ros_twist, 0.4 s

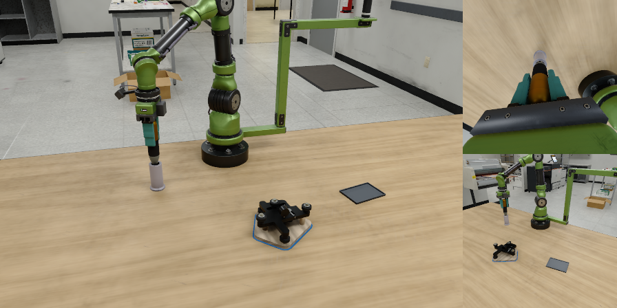R 156 -254 928, 0 0 -100, -94 34 0, 34. Camera 1237 -277 1404, -87 21 -45, 24 97 0

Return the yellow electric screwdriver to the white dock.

twist: {linear: {x: -0.001, y: 0.000, z: -0.012}, angular: {x: 0.00, y: 0.00, z: 0.00}}
gripper: {position: 0.000}
